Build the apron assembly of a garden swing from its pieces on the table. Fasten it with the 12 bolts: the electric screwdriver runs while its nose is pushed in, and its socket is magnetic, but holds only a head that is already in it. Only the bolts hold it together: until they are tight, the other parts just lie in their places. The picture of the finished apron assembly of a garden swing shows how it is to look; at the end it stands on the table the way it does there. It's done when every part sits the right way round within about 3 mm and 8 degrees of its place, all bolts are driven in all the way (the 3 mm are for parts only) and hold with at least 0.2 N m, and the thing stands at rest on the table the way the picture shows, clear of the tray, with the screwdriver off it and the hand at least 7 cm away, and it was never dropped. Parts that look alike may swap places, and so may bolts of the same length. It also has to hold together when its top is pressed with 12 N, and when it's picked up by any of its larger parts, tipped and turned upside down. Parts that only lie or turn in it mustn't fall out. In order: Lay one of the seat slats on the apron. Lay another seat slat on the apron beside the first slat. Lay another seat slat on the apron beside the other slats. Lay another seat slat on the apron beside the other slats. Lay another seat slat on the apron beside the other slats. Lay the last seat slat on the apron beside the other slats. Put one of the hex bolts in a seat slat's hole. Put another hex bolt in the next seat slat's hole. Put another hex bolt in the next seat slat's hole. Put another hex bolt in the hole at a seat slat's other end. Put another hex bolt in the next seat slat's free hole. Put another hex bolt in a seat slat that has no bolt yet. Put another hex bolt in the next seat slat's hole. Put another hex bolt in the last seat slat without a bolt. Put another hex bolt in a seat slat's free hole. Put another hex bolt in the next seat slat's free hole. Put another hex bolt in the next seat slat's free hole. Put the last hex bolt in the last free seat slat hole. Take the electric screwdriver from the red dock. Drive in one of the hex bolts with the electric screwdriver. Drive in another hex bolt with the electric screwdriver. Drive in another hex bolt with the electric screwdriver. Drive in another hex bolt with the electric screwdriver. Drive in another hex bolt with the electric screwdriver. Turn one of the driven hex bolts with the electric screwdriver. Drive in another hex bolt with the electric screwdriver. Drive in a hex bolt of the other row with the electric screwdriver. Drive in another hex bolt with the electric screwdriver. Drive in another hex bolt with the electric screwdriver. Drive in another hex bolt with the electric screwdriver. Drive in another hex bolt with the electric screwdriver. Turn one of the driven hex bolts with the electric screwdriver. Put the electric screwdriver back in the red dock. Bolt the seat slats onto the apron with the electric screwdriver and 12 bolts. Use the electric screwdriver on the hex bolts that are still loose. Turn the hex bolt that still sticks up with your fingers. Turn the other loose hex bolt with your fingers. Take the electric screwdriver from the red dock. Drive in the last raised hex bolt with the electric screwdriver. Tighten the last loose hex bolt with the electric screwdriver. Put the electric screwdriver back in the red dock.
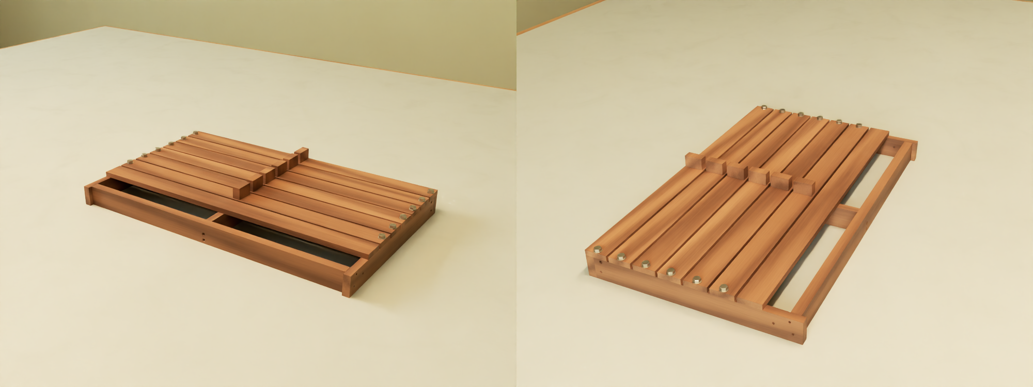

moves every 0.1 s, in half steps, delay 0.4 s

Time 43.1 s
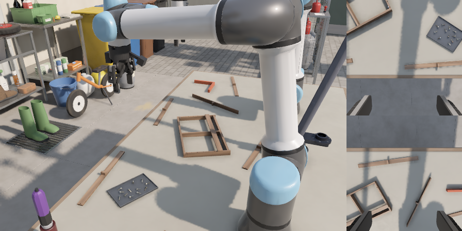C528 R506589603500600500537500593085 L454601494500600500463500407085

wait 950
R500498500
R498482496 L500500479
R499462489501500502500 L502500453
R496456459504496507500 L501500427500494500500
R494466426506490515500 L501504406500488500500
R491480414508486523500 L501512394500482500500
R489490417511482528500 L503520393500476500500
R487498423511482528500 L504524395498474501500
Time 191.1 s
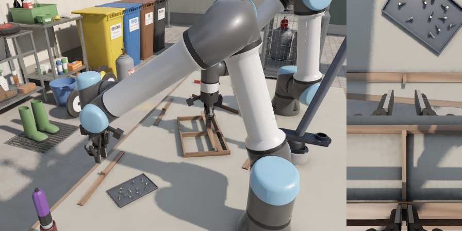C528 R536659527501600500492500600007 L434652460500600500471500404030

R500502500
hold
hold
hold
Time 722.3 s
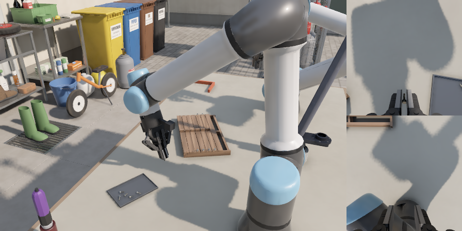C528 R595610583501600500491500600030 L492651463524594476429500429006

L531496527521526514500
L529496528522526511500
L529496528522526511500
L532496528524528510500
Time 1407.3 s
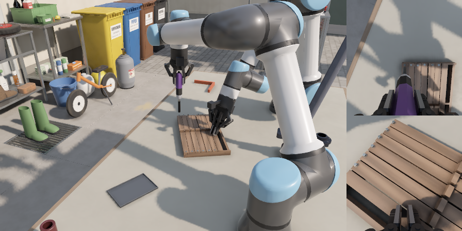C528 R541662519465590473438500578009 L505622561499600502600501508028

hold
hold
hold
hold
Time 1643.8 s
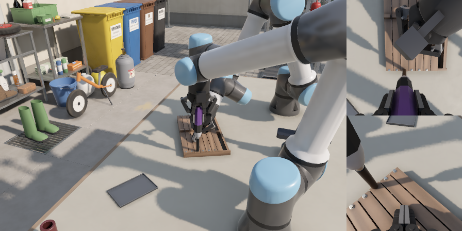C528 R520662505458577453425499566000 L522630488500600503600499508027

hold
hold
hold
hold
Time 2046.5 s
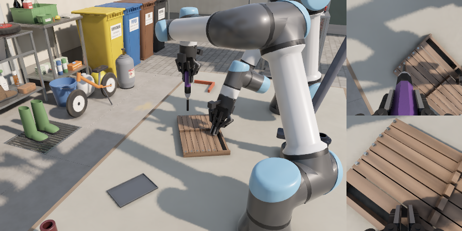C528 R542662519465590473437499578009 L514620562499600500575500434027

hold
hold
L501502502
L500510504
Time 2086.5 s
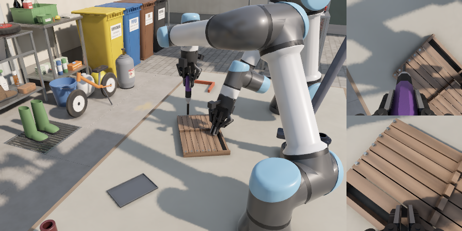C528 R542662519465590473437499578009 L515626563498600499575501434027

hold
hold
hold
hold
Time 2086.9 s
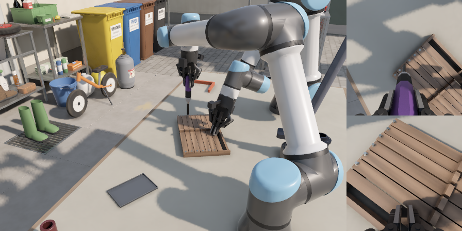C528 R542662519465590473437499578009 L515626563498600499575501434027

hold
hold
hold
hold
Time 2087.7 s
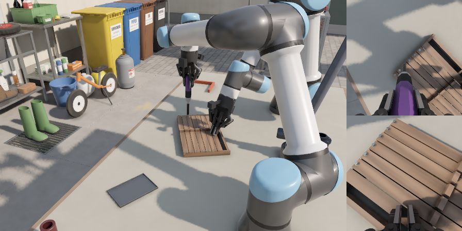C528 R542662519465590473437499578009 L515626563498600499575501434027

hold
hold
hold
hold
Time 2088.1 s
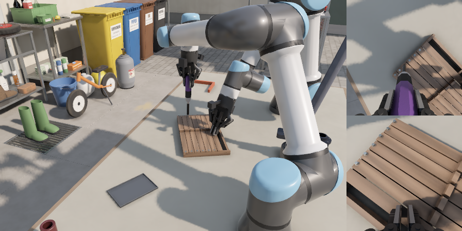C528 R542662519465590473437499578009 L515626563498600499575501434027

hold
hold
R500508500
R500482500
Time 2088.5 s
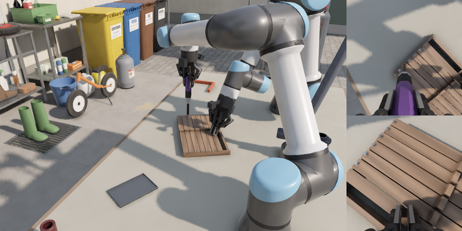C528 R542662519465590473438499578009 L515626563498600499575501434027

R506456506500498500500
R518442529497492504500
R527448554495482507500
R530466568491474509500
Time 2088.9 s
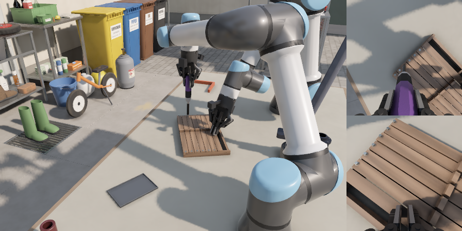C528 R542662519466590473438500578009 L515626564498600499575501434027

R525482575489468508500
R514494579487466509500
R500500580487466509521
R489502579488466507500
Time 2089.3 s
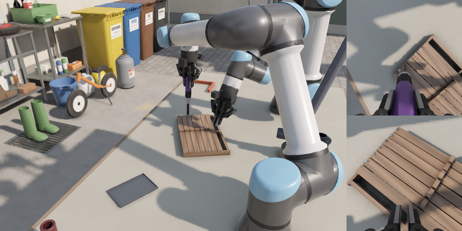C528 R546651527465588467430499572009 L515626563498600499575501434027

R481502579485466506500
R480502575485466506500
R475502575485466506500
R470500574484466504500
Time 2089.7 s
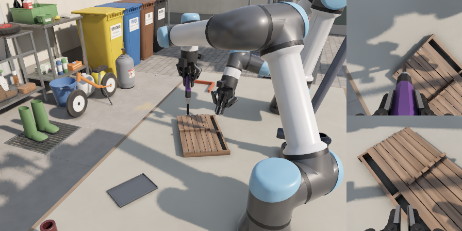C528 R548650544469581450415499552023 L515626563498600499575501434027

R465502574485466501500
R459506570485466501500
R451508568485466501500
R445510562484466500500
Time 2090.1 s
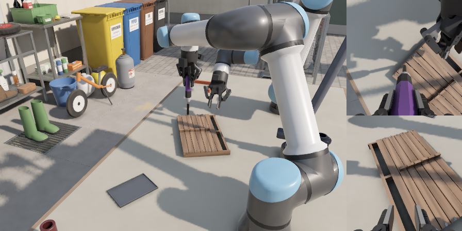C528 R543650560480572434404500529030 L515626564498600499575501434027

R439510552483464498500
R432512535483464498500
R427514517485468497500
R429518491486472496500
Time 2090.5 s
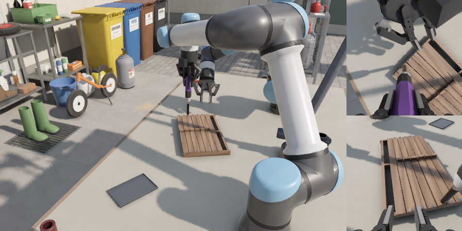C528 R534651575496563423400499504030 L515626563498600499575501434027

R439520472489480497500
R459520459495490498500
R481514460
R494506476498500501500
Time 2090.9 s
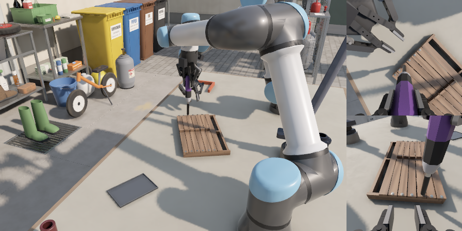C528 R519653582518554417402500479030 L515626564498600499575501434027

hold
hold
R500498500
hold
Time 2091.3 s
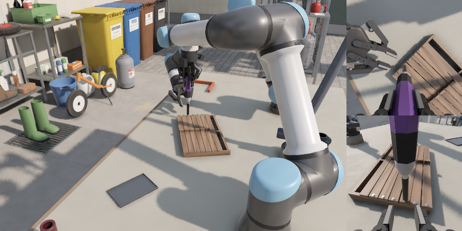C528 R512657574525550417404500472030 L515626564498600499575501434027

hold
hold
hold
hold
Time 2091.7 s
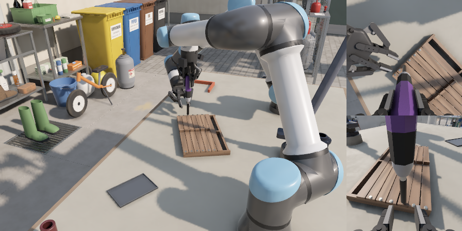C528 R512657574524550417404500472030 L515626563498600499575501434027

hold
hold
hold
hold
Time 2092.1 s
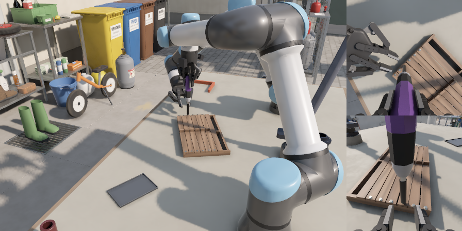C528 R512657574524550417404500472030 L515626563498600499575501434027

hold
hold
hold
hold
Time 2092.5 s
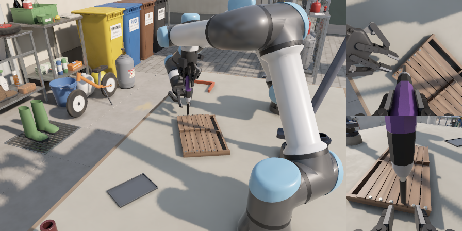C528 R512657574524550417404500472030 L515626563498600499575501434027

hold
hold
hold
hold
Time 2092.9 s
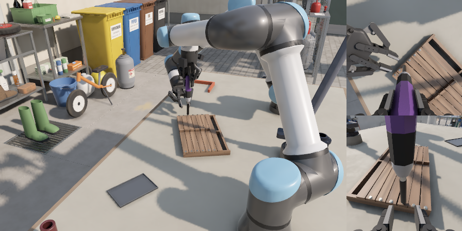C528 R512657574524550417404500472030 L515626563498600499575501434027

hold
hold
hold
hold
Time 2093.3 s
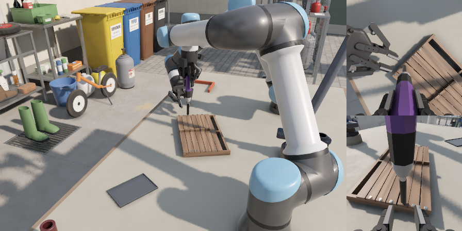C528 R512657574524550417404500472030 L515626563498600499575501434027

hold
hold
hold
hold
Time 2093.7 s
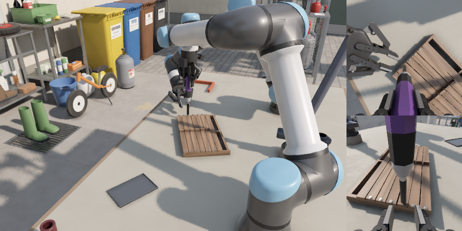C528 R512657574524550417404500472030 L515626563498600499575501434027

hold
hold
hold
hold
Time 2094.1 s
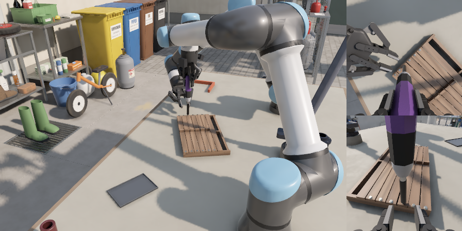C528 R512657574524550417404500472030 L515626564498600499575501434027

hold
hold
hold
hold
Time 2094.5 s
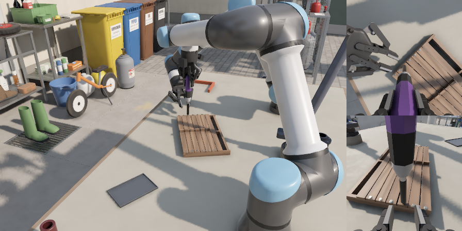C528 R512657574524550417404500472030 L515626563498600499575501434027

hold
hold
hold
hold
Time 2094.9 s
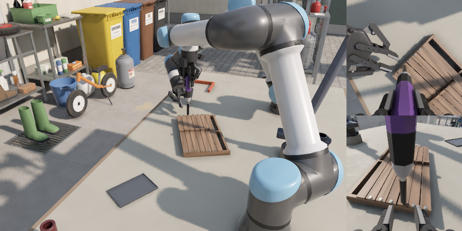C528 R512657574524550417404500472030 L515626563498600499575501434027

hold
hold
hold
hold
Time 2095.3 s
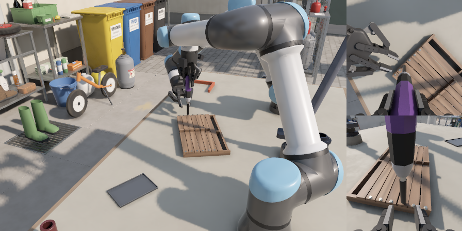C528 R512657574524550417404500472030 L515626564498600499575501434027

hold
hold
hold
hold
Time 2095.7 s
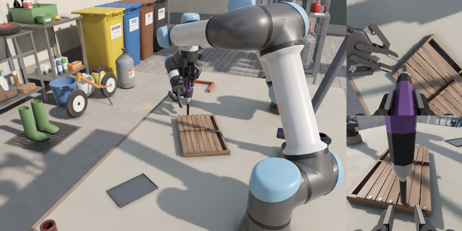C528 R512657574524550417404500472030 L515626563498600499575501434027

hold
hold
hold
hold
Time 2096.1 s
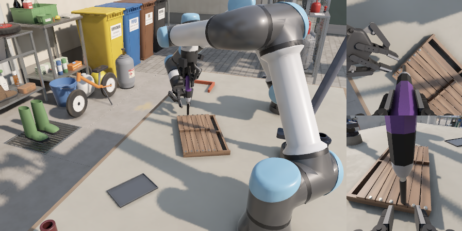C528 R512657574524550417404500472030 L515626563498600499575501434027

hold
hold
hold
hold
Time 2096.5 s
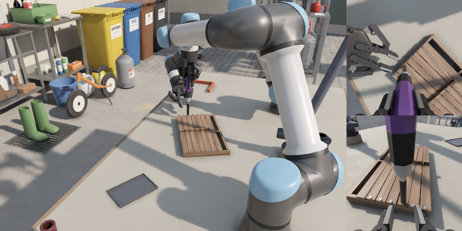C528 R512657574524550417404500472030 L515626563498600499575501434027

hold
hold
hold
hold
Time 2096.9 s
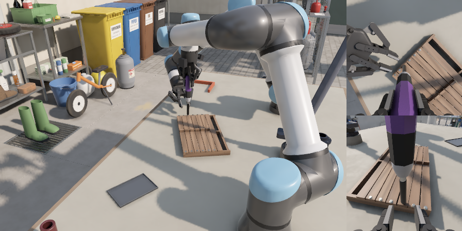C528 R512657574524550417404500472030 L515626563498600499575501434027

hold
hold
hold
hold
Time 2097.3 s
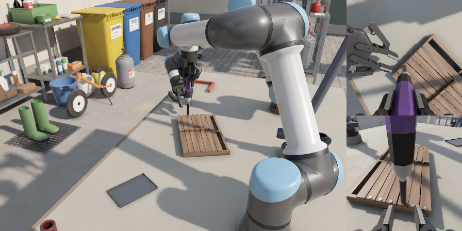C528 R512657574524550417404500472030 L515626564498600499575501434027

hold
hold
hold
hold
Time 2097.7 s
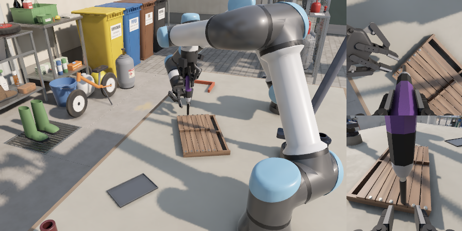C528 R512657574524550417404500472030 L515626563498600499575501434027

hold
hold
hold
hold
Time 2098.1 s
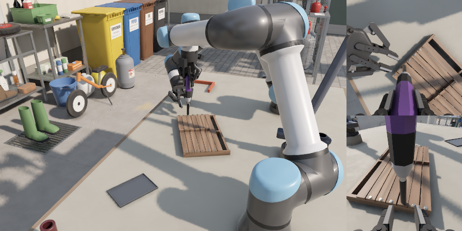C528 R512657574524550417404500472030 L515626564498600499575501434027

hold
hold
hold
hold
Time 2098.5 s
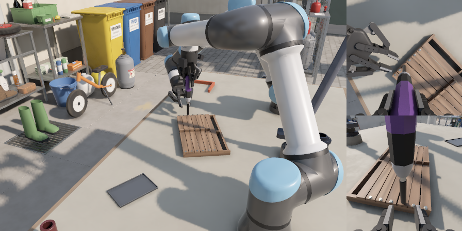C528 R512657574524550417404500472030 L515626563498600499575501434027

hold
hold
hold
hold
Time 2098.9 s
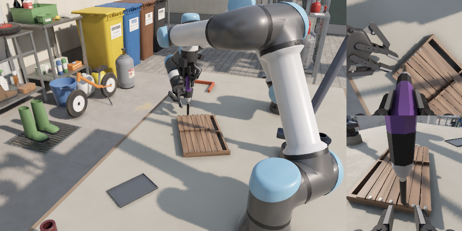C528 R512657574524550417404500472030 L515626564498600499575501434027

hold
hold
hold
hold
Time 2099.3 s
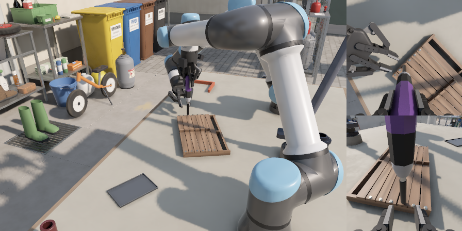C528 R512657574524550417404500472030 L515626564498600499575501434027

hold
hold
hold
hold
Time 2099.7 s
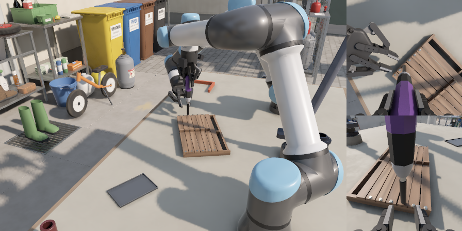C528 R512657574524550417404500472030 L515626564498600499575501434027

R502502492500500500488
R507504480
R510506472
R510506469
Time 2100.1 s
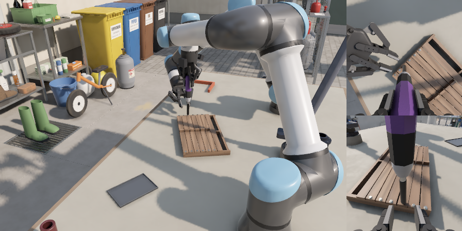C528 R512657574524550417404500472030 L515626564498600499575501434027

R510506472
R508504477
R506504481
R505502484
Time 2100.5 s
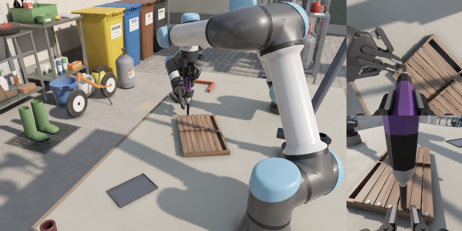C528 R513658569524550417404500472018 L515626564498600499575501434027

R504500491
hold
hold
hold
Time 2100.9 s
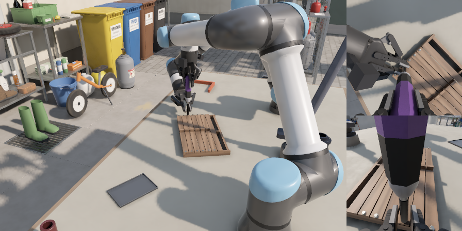C528 R515659564524550417404500472018 L515626563498600499575501434027

hold
hold
hold
hold
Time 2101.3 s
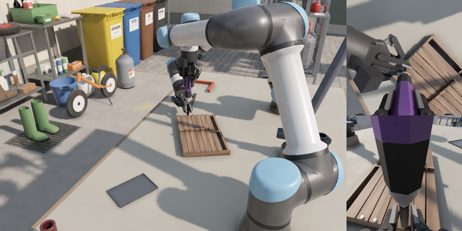C528 R515659563524550417404500472018 L515626564498600499575501434027

hold
hold
hold
hold
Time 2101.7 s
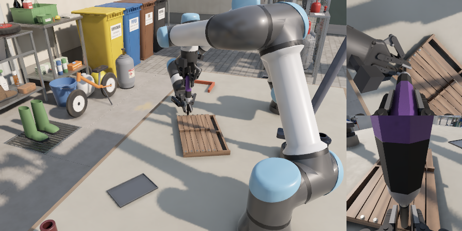C528 R515659563524550417404500472018 L515626564498600499575501434027

hold
hold
hold
hold
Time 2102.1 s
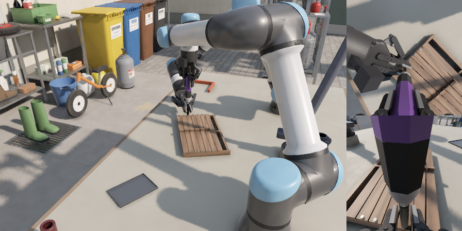C528 R515659563524550417404500472018 L515626564498600499575501434027

hold
hold
hold
hold
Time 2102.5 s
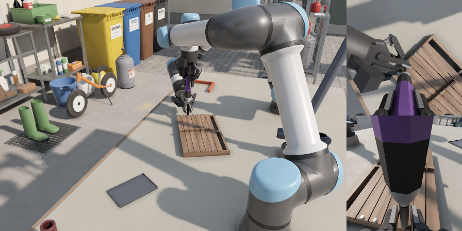C528 R515659563524550417404500472018 L515626564498600499575501434027

hold
hold
hold
hold
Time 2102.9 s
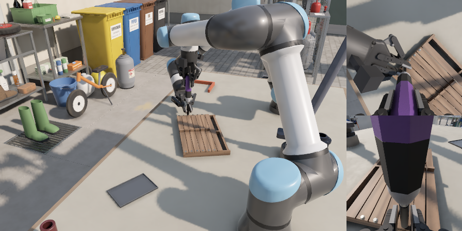C528 R515659563524550417404500472018 L515626564498600499575501434027

hold
hold
hold
hold
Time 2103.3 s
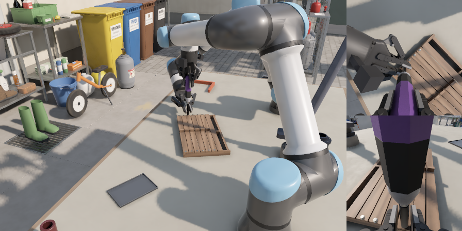C528 R515659563524550417404500472018 L515626564498600499575501434027

hold
hold
hold
hold
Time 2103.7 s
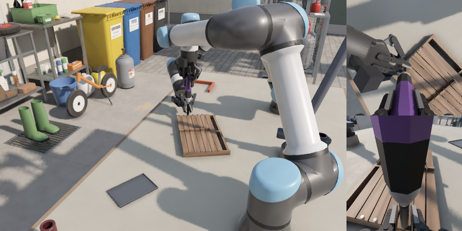C528 R515659563524550417404500472018 L515626564498600499575501434027

hold
R500500500500500500482
hold
hold
